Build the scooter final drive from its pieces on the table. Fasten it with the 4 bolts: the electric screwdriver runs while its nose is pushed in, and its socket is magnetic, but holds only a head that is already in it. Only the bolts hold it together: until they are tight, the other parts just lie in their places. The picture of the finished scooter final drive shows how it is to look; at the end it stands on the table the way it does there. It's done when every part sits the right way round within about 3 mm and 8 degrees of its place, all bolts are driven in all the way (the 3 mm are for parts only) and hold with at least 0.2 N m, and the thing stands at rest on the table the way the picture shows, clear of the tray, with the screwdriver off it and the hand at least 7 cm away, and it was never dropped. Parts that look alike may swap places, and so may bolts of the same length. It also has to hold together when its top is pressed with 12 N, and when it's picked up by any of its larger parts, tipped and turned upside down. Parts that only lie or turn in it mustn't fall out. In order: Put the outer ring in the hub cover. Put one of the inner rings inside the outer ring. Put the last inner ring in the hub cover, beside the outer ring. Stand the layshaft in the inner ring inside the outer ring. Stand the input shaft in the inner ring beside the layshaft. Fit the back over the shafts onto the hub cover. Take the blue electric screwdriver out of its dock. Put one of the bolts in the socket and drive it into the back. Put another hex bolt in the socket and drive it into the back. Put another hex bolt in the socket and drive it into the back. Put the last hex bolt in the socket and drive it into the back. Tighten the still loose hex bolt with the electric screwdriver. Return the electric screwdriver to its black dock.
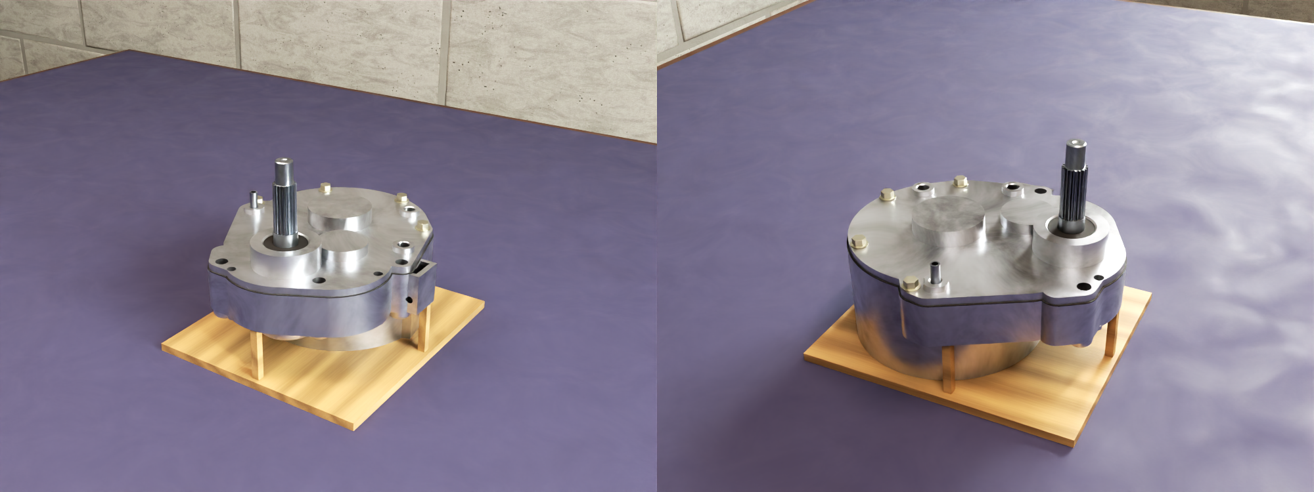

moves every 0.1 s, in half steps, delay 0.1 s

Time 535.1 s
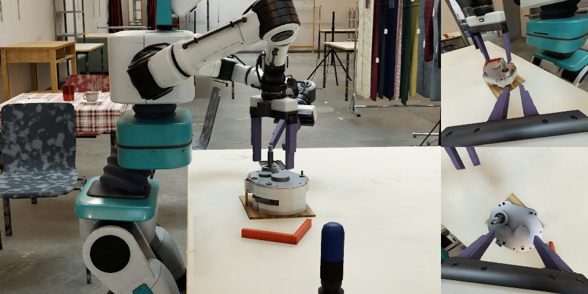C512 R533600658501600501566500425107e528505588 L540600707461550423411500545027e500551792

hold
hold
hold
hold
hold
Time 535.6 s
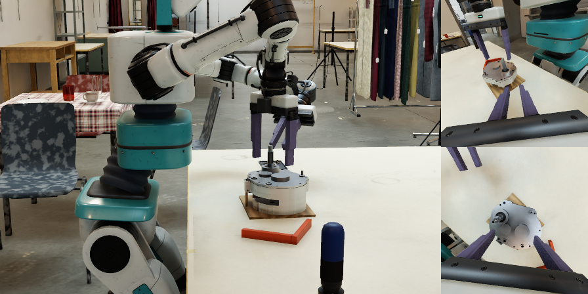C512 R533599658500600501566500425107e527504588 L540600707461550423411500545027e500551792

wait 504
R500500498 L502500500
R503498490500504498500 L508500501
R504496476498508496496 L518500500
R504494460497514494500 L532498501
R505492442497520492492 L544498502
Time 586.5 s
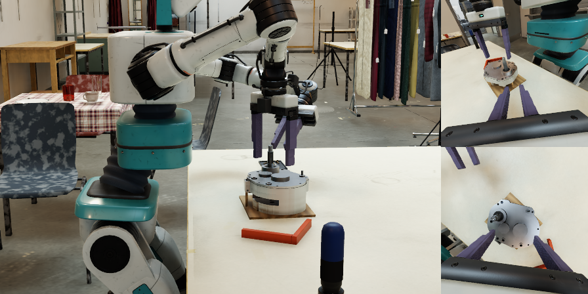C512 R534598655502600500564499423107e526504586 L542600707461550423411500545027e502551791

R507490428495526489500 L556500503
R506488418495530487495e457482444 L558500505
R506486412493530487500 L552500505
R504482412493530487495 L540498502
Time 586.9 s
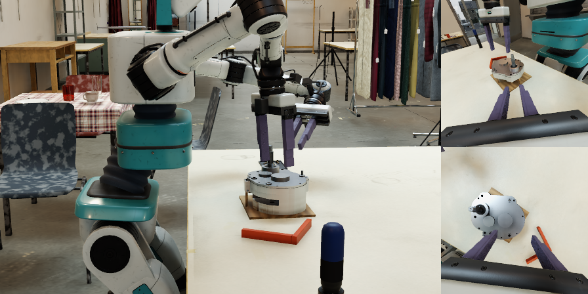C512 R535595638511599496545491411094e516500570 L555600708460550423411500546027e511552782

R504480412493532487500 L526500500
R506478412493532487495 L514502501
R508480412493532487500e449522439 L506502501
R508482412493532487495e454542437
